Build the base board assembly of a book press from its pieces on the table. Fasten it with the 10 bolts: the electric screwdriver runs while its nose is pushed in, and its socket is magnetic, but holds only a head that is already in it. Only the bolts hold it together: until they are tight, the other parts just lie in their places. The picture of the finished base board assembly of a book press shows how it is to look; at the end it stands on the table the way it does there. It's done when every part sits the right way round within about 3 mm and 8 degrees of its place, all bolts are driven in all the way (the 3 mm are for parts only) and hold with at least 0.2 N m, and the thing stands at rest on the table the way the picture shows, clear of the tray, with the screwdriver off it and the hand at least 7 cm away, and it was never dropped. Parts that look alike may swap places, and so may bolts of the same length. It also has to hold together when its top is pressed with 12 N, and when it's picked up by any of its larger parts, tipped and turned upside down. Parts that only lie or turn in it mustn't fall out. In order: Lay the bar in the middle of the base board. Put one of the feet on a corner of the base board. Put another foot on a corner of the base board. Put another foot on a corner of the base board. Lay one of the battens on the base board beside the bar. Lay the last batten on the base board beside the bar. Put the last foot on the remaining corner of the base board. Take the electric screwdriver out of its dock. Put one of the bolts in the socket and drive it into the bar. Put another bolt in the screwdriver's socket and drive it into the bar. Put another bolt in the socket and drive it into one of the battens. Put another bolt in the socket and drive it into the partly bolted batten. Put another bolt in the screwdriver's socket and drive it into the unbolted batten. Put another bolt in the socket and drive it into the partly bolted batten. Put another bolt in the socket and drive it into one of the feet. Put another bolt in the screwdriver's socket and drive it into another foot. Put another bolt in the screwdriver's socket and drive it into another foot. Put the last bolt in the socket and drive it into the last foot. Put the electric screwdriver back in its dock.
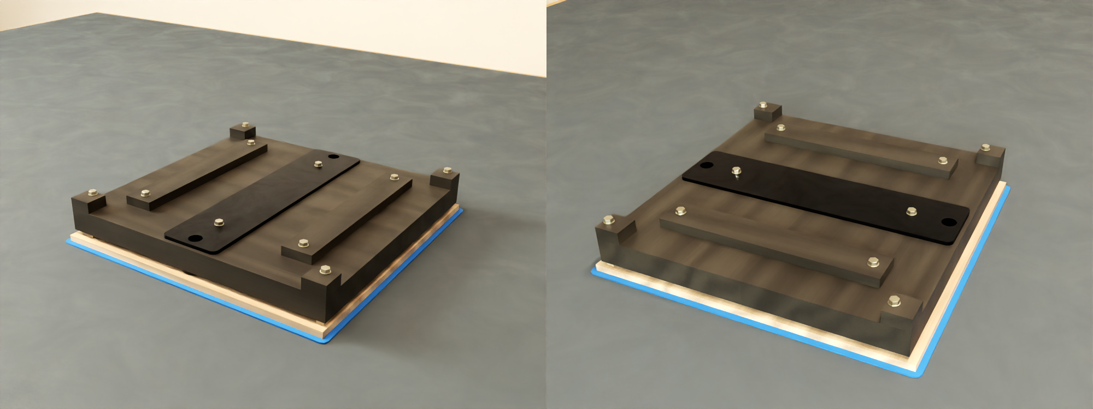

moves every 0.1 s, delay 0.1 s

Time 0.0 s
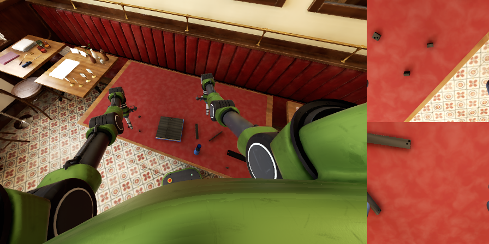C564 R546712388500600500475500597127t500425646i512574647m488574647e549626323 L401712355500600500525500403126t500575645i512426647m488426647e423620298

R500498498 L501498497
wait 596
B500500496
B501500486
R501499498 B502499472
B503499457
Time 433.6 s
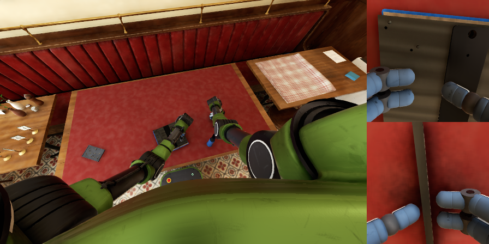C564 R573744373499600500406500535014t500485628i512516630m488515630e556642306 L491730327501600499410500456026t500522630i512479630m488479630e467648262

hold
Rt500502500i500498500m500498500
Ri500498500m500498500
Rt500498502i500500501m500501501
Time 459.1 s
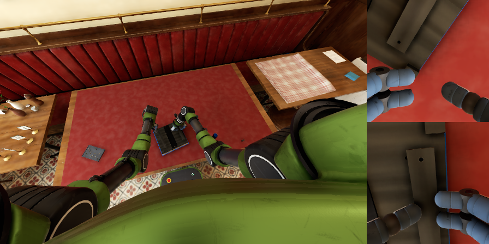C564 R494735345500600500590500544014t500485629i512515630m488515630e545653278 L440730336501600501442501419026t500522630i512479630m488479630e449648267

R491505493
R489505493
R491504495500500500500
hold
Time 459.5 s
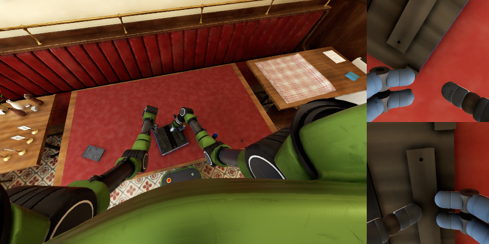C564 R491736344500600500590500544014t500485629i512515630m488515630e544653278 L440730336501600501442501419026t500522630i512479630m488479630e449648267

R498502498
R500502499
R500502499
Rt500508496m500494497
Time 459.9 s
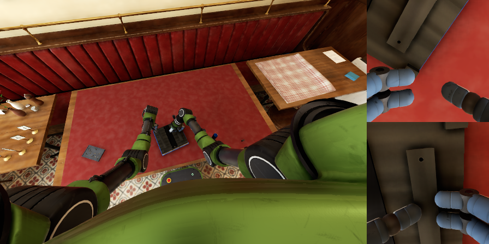C564 R490737343500600499590500544014t500485629i512515630m488515630e544653279 L440730336501600501442501419026t500522630i512479630m488479630e449648267

R500501499t500504498i500497499m500497499
R500501499t500501500i500499500m500499500
hold
hold
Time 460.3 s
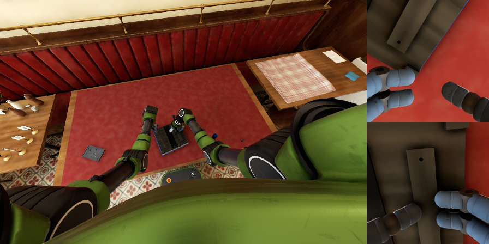C564 R490738343500600499590500544014t500485629i512515631m488515631e543653279 L440730336501600501442501419026t500522630i512479630m488479630e449648267

hold
hold
Rt500501500
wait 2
Rt500501499
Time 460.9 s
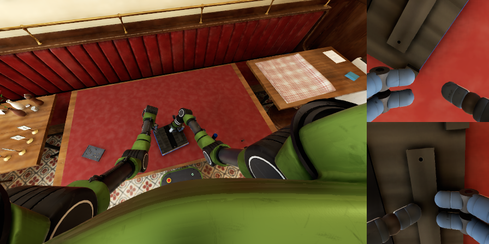C564 R490738343500600499590500544014t500485629i512515631m488515631e543653279 L440730336501600501442501419026t500522630i512479630m488479630e449648267

hold
hold
hold
hold
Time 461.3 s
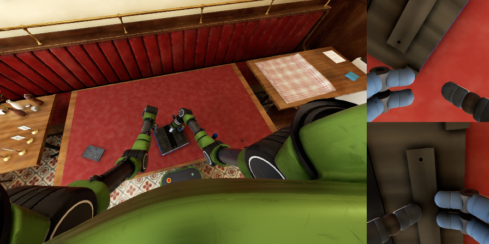C564 R490738343500600499590500544014t500485629i512515631m488515631e543653279 L440730336501600501442501419026t500522630i512479630m488479630e449648267

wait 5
Rt500502499
hold
hold
hold
hold
Rm500498499
hold
hold
Ri500498499
hold
hold
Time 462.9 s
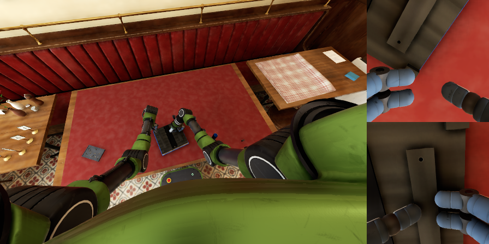C564 R490738343500600499590500544014t500485629i512515631m488515630e543653279 L440730336501600501442501419026t500522630i512479630m488479630e449648267

Rt500503499
hold
hold
hold
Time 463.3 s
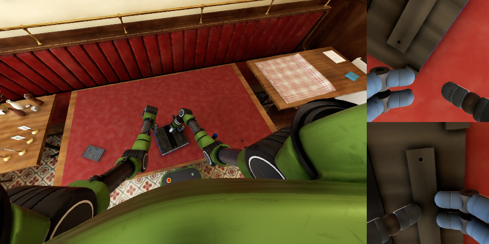C564 R490738343500600499590500544014t500485629i512515630m488515630e543653279 L440730336501600501442501419026t500522630i512479630m488479630e449648267

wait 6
Rm500497500
hold
hold
Rm500497499
Rt500504498
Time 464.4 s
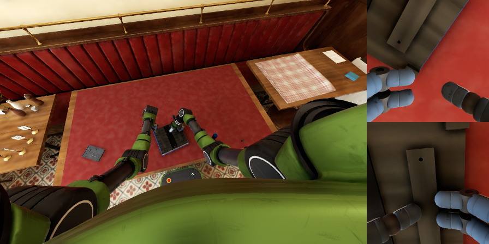C564 R490738343500600499590500544014t500485629i512515631m488515631e543653279 L440730336501600501442501419026t500522630i512479630m488479630e449648267

hold
Ri500497500
hold
hold
Ri500497499
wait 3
Rm500497498
hold
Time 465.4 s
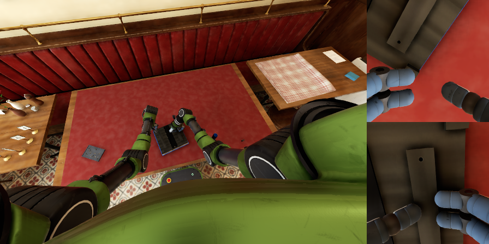C564 R490738343500600499590500544014t500485629i512515631m488515631e543653279 L440730336501600501442501419026t500522630i512479630m488479630e449648267

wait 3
Ri500497499
Rt500505498
hold
Rm500496498
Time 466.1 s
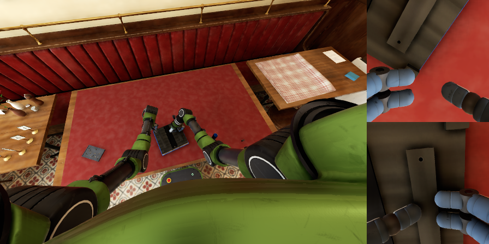C564 R490738343500600499590500544014t500485629i512515631m488515631e543653279 L440730336501600501442501419026t500522630i512479630m488479630e449648267

hold
Rt500505497
R500499498
Rt500498498i500503499m500502499
R500498499t500497498i500504499m500504499
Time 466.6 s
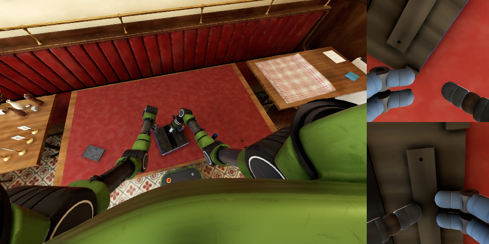C564 R490738343500600499590500544014t500485629i512515631m488515631e543653279 L440730336501600501442501419026t500522630i512479630m488479630e449648267

Rt500496498i500505499
Rt500495501i500504500m500504500
R500498500t500496502i500502501m500503501
Ri500501501
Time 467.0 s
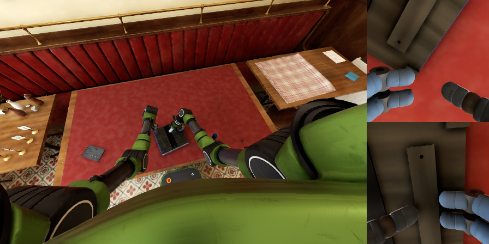C564 R490737343500600499590500544021t500481627i512520630m488519630e543653279 L440730336501600501442501419026t500522630i512479630m488479630e449648267

hold
Rt500499501
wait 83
Rt500499500i500501500
R503493498t500495500i500505500m500505500
R508483497500501500500
R521474496500503500500t500496500
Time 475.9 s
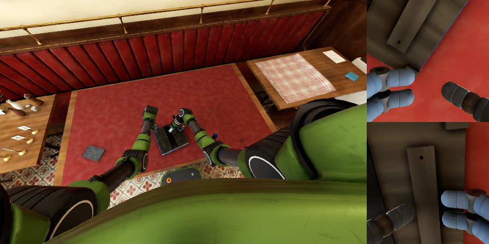C564 R490737343500600499590500544028t500477630i512522631m488522631e544653278 L440730336501600501442501419026t500522630i512479630m488479630e449648267

R536470494500505500500
R549471492500506499500
R557472491500507499500
R561475491500507499500
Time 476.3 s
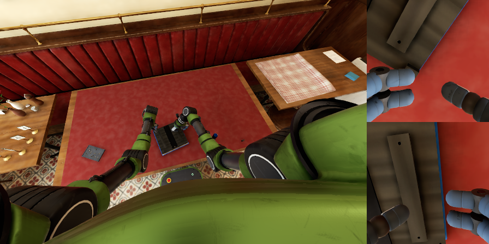C564 R501728342500600500592500539036t500473630i512526631m488526631e550655269 L440730336501600501442501419026t500522630i512479630m488479630e449648267

R563478491500508500500
R563481490500508500500
R564484490500508499500
R564488490500507499500
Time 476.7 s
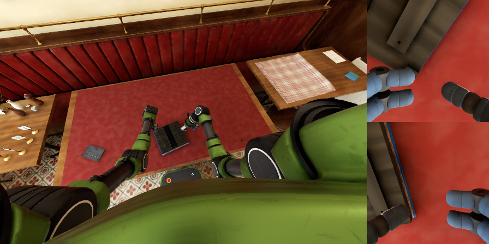C564 R518722340500600500594501533036t500473630i512526631m488526631e554656262 L440730336501600501442501419026t500522630i512479630m488479630e449648268

R565491490500507499500
R566494490500507499500
R566496490500508499500
R566498490500508499500
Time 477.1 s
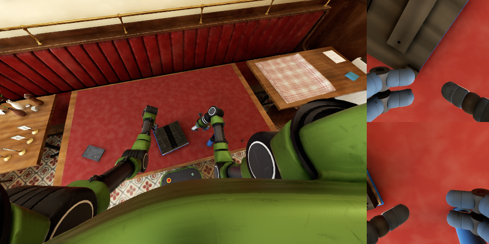C564 R540718338500600500597500524036t500473630i512526631m488526631e555656255 L440730336501600501442501419026t500522630i512479630m488479630e449648268

R566499490500508499500
R566501490500507499500
R567502490500507499500
R567504490500507499500
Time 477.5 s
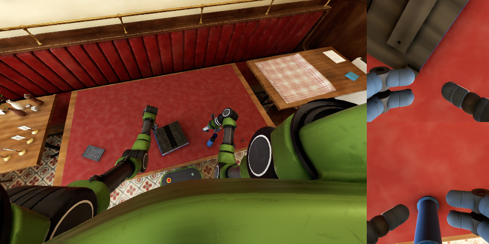C564 R558718335500600500599500517036t500473630i512526631m488526631e555656254 L440730336501600501442501419026t500522630i512479630m488479630e449648268

R567505490500508499500
R567508490500508499500
R566510490500508499500
R566512491500508499500
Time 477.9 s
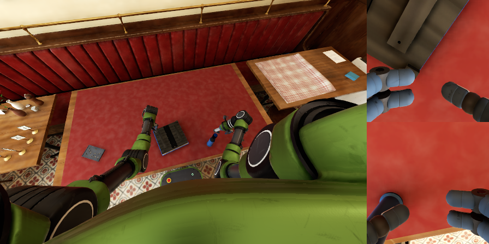C564 R578720333500600500600500509036t500473630i512526631m488526631e556656258 L440730336501600501442501419026t500522630i512479630m488479630e449648268

R565515490500507499500
R565517491500507499500
R564520491500507499500
R562522491500508499500
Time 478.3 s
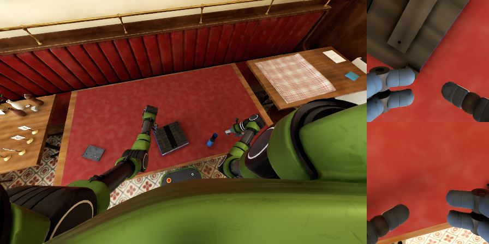C564 R598724331500600501600500501036t500473630i512526631m488526631e562656264 L440730336501600501442501419026t500522630i512479630m488479630e449648268

R560524490500508499500
R554521491500507499500
R544517492500505499500
R531511494500504499500
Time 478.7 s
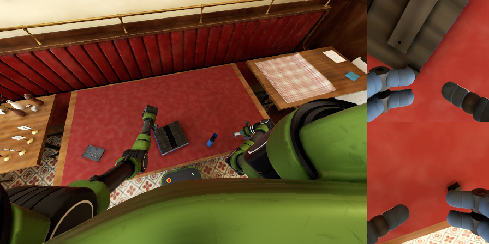C564 R619732328500600501600500492036t500473630i512526631m488526631e575653272 L440730336501600501442501419026t500522630i512479630m488479630e448648268

hold
hold
hold
hold
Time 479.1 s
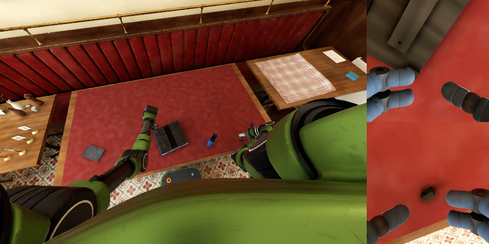C564 R625734328500600501599500490036t500473630i512526631m488526631e578652274 L440730336501600501442501419026t500522630i512479630m488479630e448648268

hold
hold
hold
hold
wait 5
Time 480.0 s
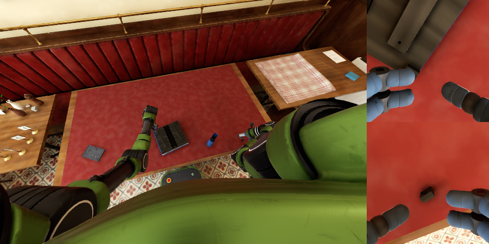C564 R625734328501600501599499489036t500473630i512526631m488526631e578652274 L440730336501600501442501419026t500522630i512479630m488479630e448648268

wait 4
R503502496
R511507491
R518513486500499500500
R522517483
R520519484
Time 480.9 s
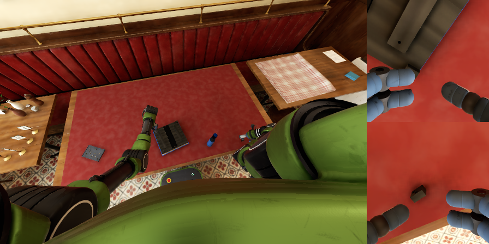C564 R629737325501600500599500490036t500473630i512526631m488526631e580651274 L440730336501600501442501419026t500522630i512479630m488479630e449648268

R513520488
R507516494
R501511498
hold
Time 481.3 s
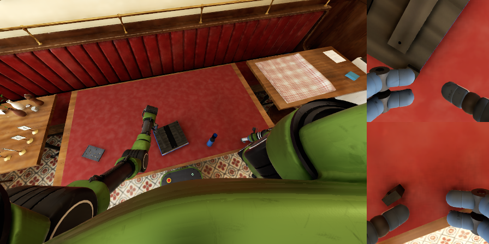C564 R633743322500600500600500490036t500473630i512526631m488526631e585649276 L440730336501600501442501419026t500522630i512479630m488479630e448648268

R498501502
R497499503
R497499505
R497499505
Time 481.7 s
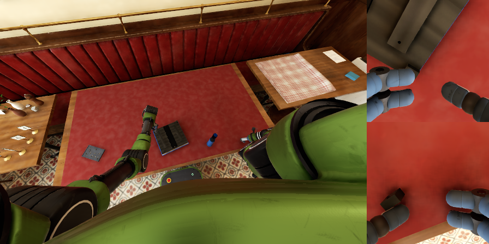C564 R633744323501600500600499490036t500473630i512526631m488526631e586648277 L440730336501600501442501419026t500522630i512479630m488479630e448648268

R497499505
R497499505
R497499504
R497496504
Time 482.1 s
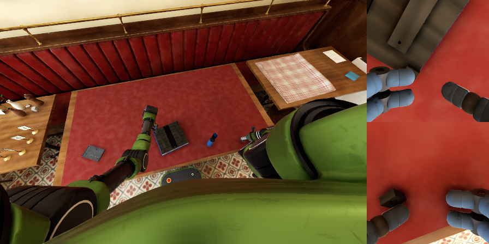C564 R632744325501600500600499490036t500473630i512526631m488526631e586648278 L440730336501600501442501419026t500522630i512479630m488479630e448648268

R497490503
R494484506
R487481510
R481481514
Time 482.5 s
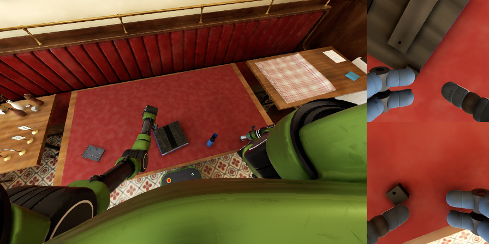C564 R631741326501600500600499490036t500473630i512526631m488526631e585649278 L440730336501600501442501419026t500522630i512479630m488479630e448648268

R478483515
R481487513
R487491508
hold
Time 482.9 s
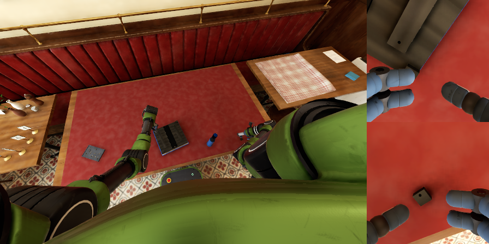C564 R625736331501600500600499490036t500473630i512526631m488526631e580651277 L440730336501600501442501419026t500522630i512479630m488479630e448648268

hold
hold
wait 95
Rt500502500i500498500m500498500
R500501499500496500500t500505500i500495500m500495500
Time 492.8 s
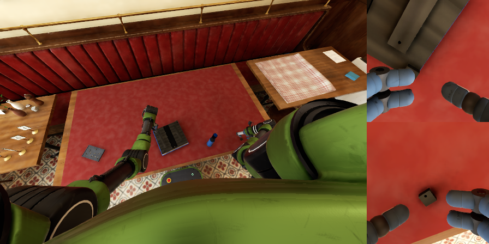C564 R624736331501600500600500490036t500473630i512526631m488526631e579651276 L440730336501600501442501419026t500522630i512479630m488479630e448648268

R500503498500490500500t500505500
R499506497500483500500t500505500i500495500m500495500
R499508496500478500500t500501500i500499500m500499500
R499508496500476500500t500504498i500497499m500497499
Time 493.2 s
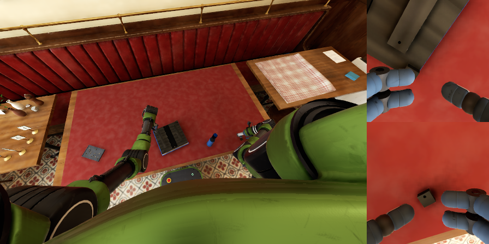C564 R624738331500600500600500504025t500479630i512520631m488520630e581650278 L440730336501600501442501419026t500522630i512479630m488479630e448648268

R499508496501474500500t500507497i500495498m500495498
R499509496500475500500t500509495i500493497m500494497
R499510496500476500500t500507497m500495498
R499511497500482500500t500496503i500502502m500502502
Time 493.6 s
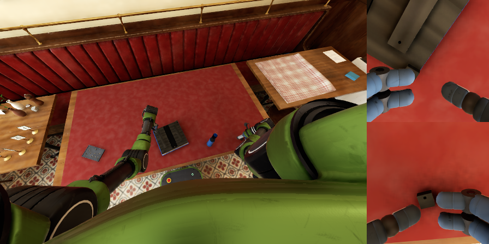C564 R624740330500600501596499527013t500486626i512516629m488516628e582649280 L440730336501600501442501419026t500522630i512479630m488479630e448648268

R499513497500488500500
R499511498
hold
hold
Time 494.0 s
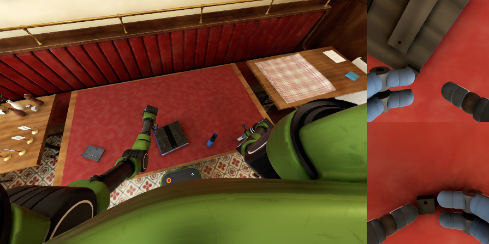C564 R624744330500600501592500540021t500481630i512518631m488518631e585647284 L440730336501600501442501419026t500522630i512479630m488479630e448648267

Rt500502500i500498500m500498500
Rt500505500i500495500m500495500
Rt500505500
Rt500505500i500495500m500495500
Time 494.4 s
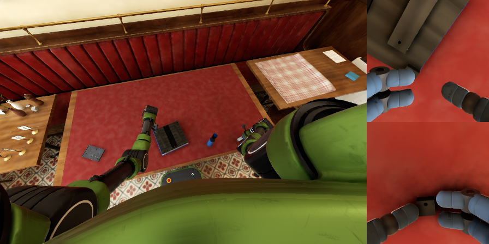C564 R624745330500600501592500540014t500484630i512515631m488515631e585647284 L440730336501600501442501419026t500522630i512479630m488479630e448648267

Rt500505500i500495500m500495500
Rt500501499i500499499m500499499
Rt500503498i500497498m500498498
hold
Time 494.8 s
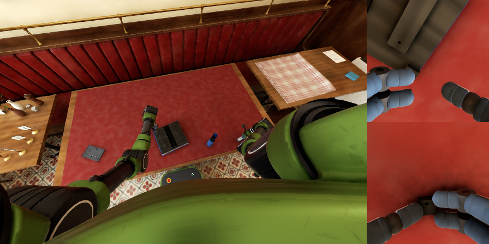C564 R624744330500600501592500540010t500487629i512513631m488513631e585647284 L440730336501600501442501419026t500522630i512479630m488479630e448648268

Rt500504498i500496498m500497498
Rm500496499
Rt500504498i500496498
Ri500495498
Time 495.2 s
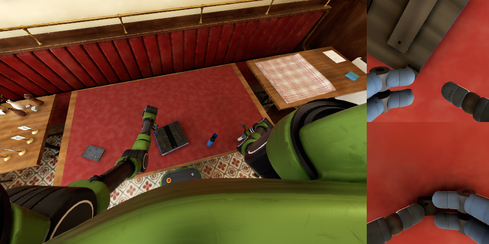C564 R624744330500600501592500540009t500488628i512513631m488513630e585647284 L440730336501600501442501419026t500522630i512479630m488479630e448648268

Rt500505498m500495498
R499498499i500494497
R499494499t500506497m500494497
R499488499502500498500
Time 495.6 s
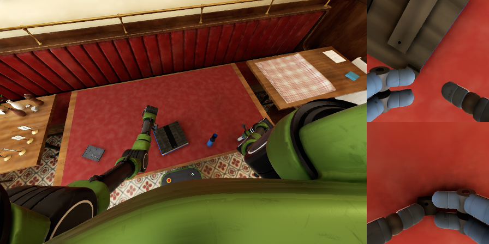C564 R624744330500600501592500540009t500488629i512513631m488513631e585647284 L440730336501600501442501419026t500522630i512479630m488479630e448648268

R499480499505500496500t500508496i500494497m500494497
R499474498507500493500
R498471498508500492500t500508495
R498470498508500492500
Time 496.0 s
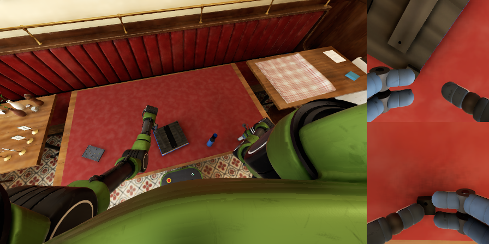C564 R624739330504600505591494540008t500488629i512513631m488513631e580650279 L440730336501600501442501419026t500522630i512479630m488479630e448648267

R498471498508500492500
R499477498507500494500
R499485498
hold
